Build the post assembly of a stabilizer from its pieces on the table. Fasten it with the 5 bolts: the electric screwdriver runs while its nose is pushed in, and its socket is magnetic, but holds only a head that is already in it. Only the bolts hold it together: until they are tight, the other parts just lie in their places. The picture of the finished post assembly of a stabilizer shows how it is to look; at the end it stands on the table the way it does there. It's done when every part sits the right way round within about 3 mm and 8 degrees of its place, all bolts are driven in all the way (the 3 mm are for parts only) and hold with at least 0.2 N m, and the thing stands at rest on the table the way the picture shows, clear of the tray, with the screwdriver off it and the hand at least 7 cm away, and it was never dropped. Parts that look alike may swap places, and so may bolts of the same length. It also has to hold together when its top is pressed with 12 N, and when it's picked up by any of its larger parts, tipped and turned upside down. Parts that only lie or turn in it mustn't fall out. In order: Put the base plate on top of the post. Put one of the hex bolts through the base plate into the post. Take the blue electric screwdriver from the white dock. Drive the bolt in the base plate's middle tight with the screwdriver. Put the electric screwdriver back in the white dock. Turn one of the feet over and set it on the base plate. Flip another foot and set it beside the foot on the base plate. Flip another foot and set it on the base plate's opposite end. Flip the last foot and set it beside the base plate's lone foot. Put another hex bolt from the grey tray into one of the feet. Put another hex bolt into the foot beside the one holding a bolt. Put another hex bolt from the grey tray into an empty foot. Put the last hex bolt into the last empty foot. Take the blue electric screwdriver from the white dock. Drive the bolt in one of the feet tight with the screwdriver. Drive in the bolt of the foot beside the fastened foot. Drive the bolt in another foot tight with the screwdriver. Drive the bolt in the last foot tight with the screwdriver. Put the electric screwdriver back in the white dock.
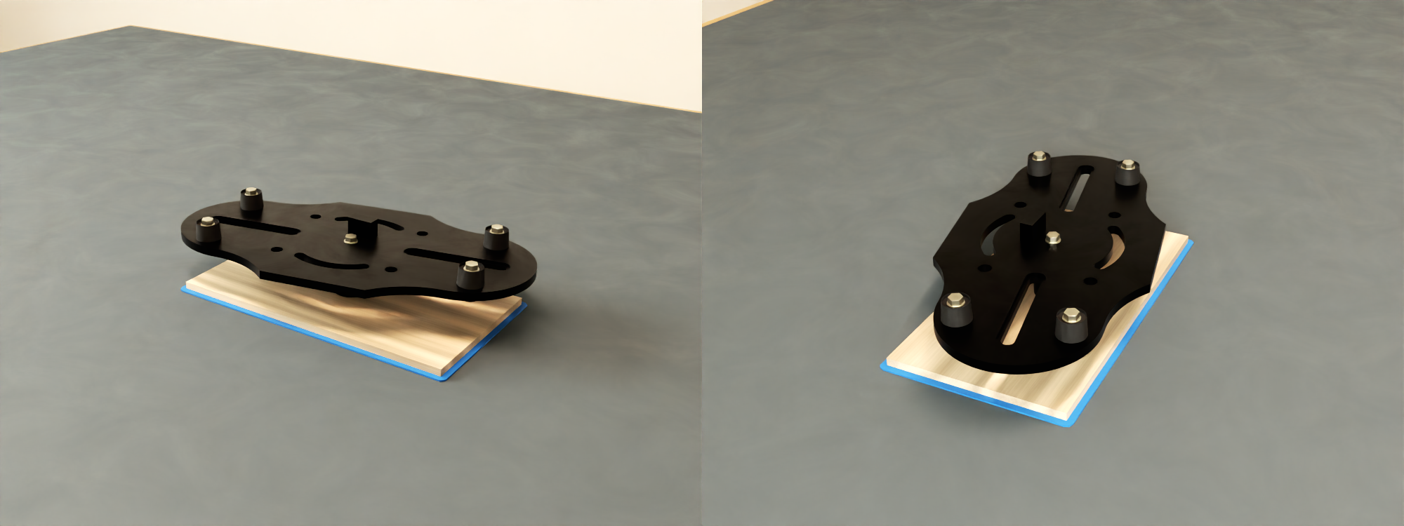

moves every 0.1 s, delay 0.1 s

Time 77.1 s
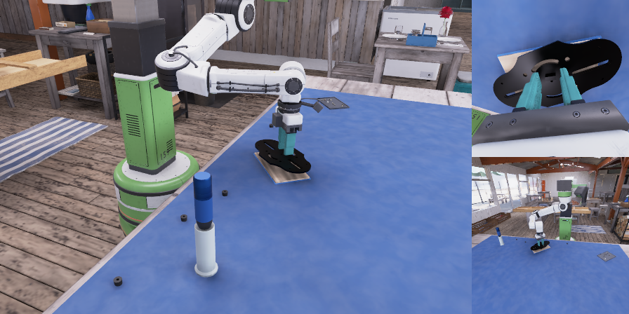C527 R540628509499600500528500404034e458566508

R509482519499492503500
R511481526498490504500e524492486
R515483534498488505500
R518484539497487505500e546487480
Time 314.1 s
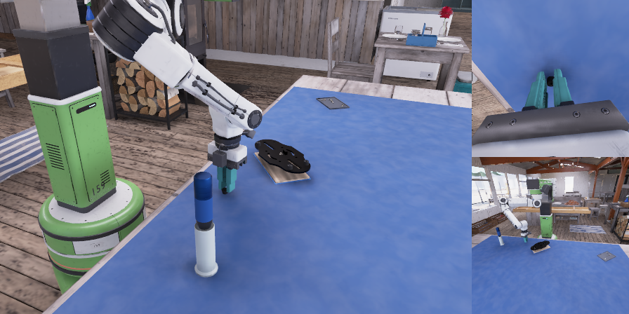C527 R495638468501600504585501447016e449525422

R501498500523498486500e425530516
R501497498523499485500e418553527
R501499500525499485500e425567536
R500496500526498484500
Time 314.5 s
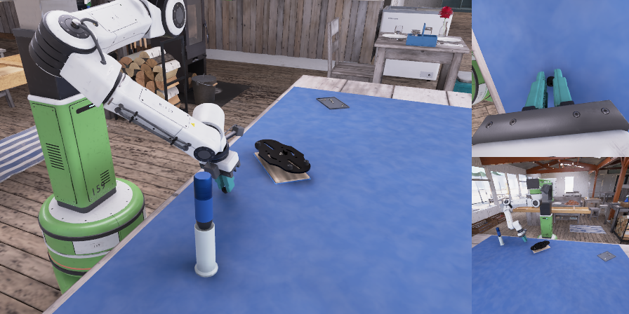C527 R495637468520591536586501449015e417538428

R500497500526498484500
R500500500523499486500
R500500501519499489500
R500501501514499492500
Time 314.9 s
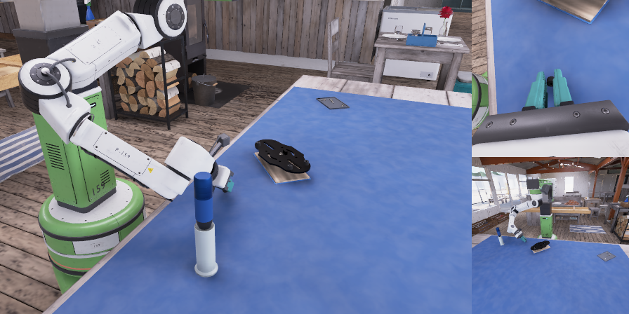C527 R495635467537564567587500451015e400564444

R500502500509499495500
R500502500
R500502500
R500502500
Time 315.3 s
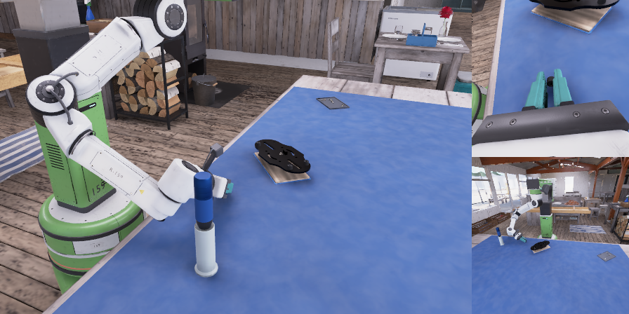C527 R495636467540554574588500452015e400569446

R500502500
hold
R500501500
hold
